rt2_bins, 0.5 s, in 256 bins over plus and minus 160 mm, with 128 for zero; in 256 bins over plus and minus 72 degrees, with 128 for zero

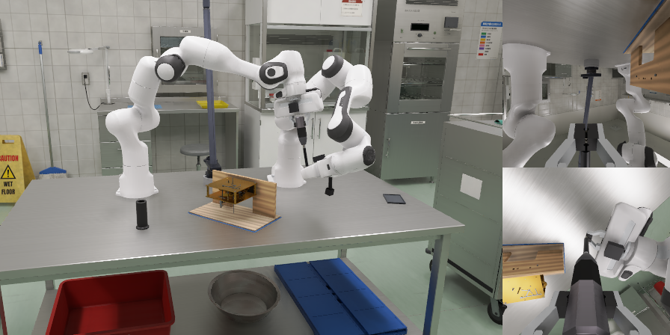R 406 279 363, 23 11 -97, 68 69 24, 33. L 460 307 175, -79 -46 -41, 50 -86 -1, 2. Camera 2079 -364 663, -93 25 -26, 25 97 2

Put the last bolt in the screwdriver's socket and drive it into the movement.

0 129 128 124 128 128 128 255 128 128 128 128 128 128 243
